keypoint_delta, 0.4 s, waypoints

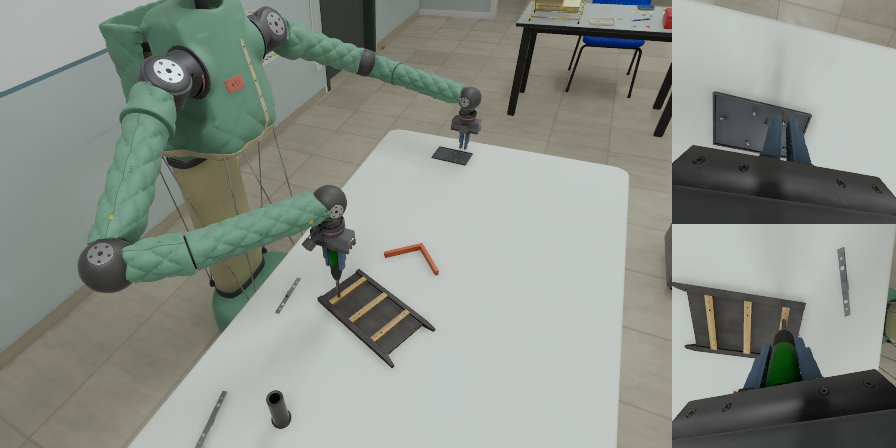R -67 851 836, 0 100 0, -88 0 47, 31. L 461 971 1599, 0 100 -1, 87 0 -50, 8. Camera 1011, -5 65 76, 100 8 0

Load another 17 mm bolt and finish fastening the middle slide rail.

R497496497475500516529500488 L498500505508500505492500499
